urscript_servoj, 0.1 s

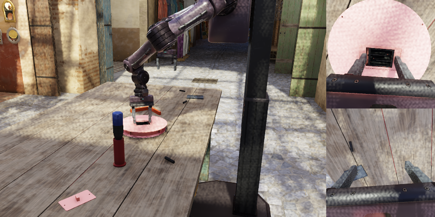R joints 104 62 -127 102 -64 1 -131, 444 -339 974, 0 0 -100, 98 -17 0, 110. L joints 54 40 -89 83 -70 -27 67, 413 235 809, -7 12 -99, 89 46 -1, 64. Torso joints 856. Base. Camera -28 1459 1273, 25 -92 -30, -96 -27 1
servoj([1.8079, 1.0743, -2.2147, 1.7855, -1.1227, 0.0174, -2.2880]) # right
rq_move(0) # right
servoj([0.9386, 0.7061, -1.5534, 1.4405, -1.2293, -0.4646, 1.1659]) # left
rq_move(107) # left
set_torso([0.856])
set_base([0.000, 0.000, 0.0000])

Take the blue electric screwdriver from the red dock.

servoj([0.9503, 0.7203, -1.5419, 1.4732, -1.2589, -0.4643, 1.1881]) # left
set_base([0.000, 0.000, 0.0002])
